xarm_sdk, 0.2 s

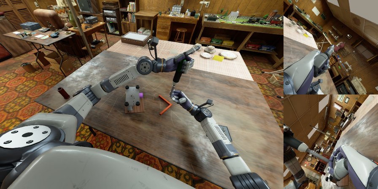R 544 18 193, -37 91 21, 93 38 1, 0, tips 17 40 107, 19 54 107, 7 45 63, -10 43 56, -22 42 51. L 530 -55 417, -26 -97 -3, -97 26 -2, 0, tips 65 -95 79, 22 -35 63, 5 -33 66, -12 -32 65, -28 -41 73. Base. Head 22 49. Camera 122 29 651, 60 24 -76, 37 -93 0
right.set_servo_cartesian([544.1, 18.1, 192.5, 1.6, -78.0, -69.5])
right.set_gripper_position(0)
right.move_thumb(17.2, 39.6, 107.0)
right.move_index(19.1, 54.0, 107.4)
right.move_middle(6.7, 44.6, 62.6)
right.move_ring(-10.2, 42.9, 55.8)
right.move_little(-21.6, 41.8, 50.7)
left.set_servo_cartesian([530.0, -55.4, 416.9, -143.8, -87.6, -141.1])
left.set_gripper_position(0)
left.move_thumb(65.5, -95.2, 79.4)
left.move_index(22.2, -35.1, 63.3)
left.move_middle(4.8, -32.8, 65.8)
left.move_ring(-11.5, -31.6, 65.3)
left.move_little(-28.4, -41.5, 73.1)
base.move(0.0, 0.0, 0.0)
head.move(22.0, 49.4)

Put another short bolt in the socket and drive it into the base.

right.set_servo_cartesian([543.5, 16.8, 190.9, 1.3, -78.1, -69.2])
right.move_thumb(20.3, 55.7, 96.8)
right.move_index(22.9, 37.1, 93.6)
right.move_middle(6.7, 44.6, 62.5)
right.move_ring(-10.3, 43.1, 55.6)
right.move_little(-21.2, 41.9, 50.6)
left.set_servo_cartesian([529.7, -55.6, 416.6, -136.6, -87.8, -148.4])
left.move_thumb(64.1, -96.0, 79.6)
left.move_index(22.0, -38.7, 59.1)
left.move_middle(4.8, -36.9, 59.2)
left.move_ring(-11.1, -34.7, 60.8)
left.move_little(-28.5, -41.5, 71.8)
head.move(21.9, 49.4)
